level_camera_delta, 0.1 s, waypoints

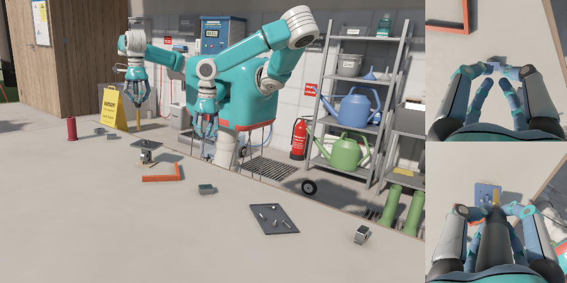R -277 221 1148, 1 100 1, 86 -1 51, 24, tips 0 -18 122, 17 0 122, 0 20 122, -20 0 122. L -8 291 966, 0 100 0, 46 0 89, 16, tips 0 15 123, 15 0 123, 0 -15 123, -15 0 123. Base. Camera 470, 2 31 95, 100 -6 0

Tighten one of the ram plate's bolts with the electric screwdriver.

R523501485500500500486t500532476i460500463m499458464r542500462 L500501500500500500499t500499499i500500500m500500500r500500500 B500500499
